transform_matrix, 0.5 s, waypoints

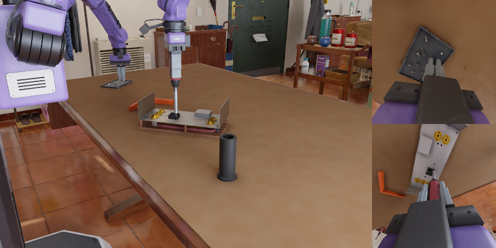R 451 -162 944, 0 1 -100, -30 -95 -1, 28. L 501 532 788, 2 3 -100, 89 -46 0, 7. Base. Camera -7 -1072 1155, 45 82 -35, 88 -48 -2
right matrix: 0.953 -0.302 -0.005 0.451 -0.302 -0.953 0.008 -0.162 -0.007 -0.007 -1.000 0.944; gripper: 0.028
left matrix: 0.460 0.888 0.017 0.501 0.887 -0.460 0.031 0.532 0.035 0.001 -0.999 0.788; gripper: 0.007
base: 0.000 0.000 0.000

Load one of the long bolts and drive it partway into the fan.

right matrix: 0.954 -0.300 -0.007 0.451 -0.300 -0.954 0.001 -0.161 -0.007 0.001 -1.000 0.943; gripper: 0.000
left gripper: 0.008
base: 0.000 0.000 -0.001
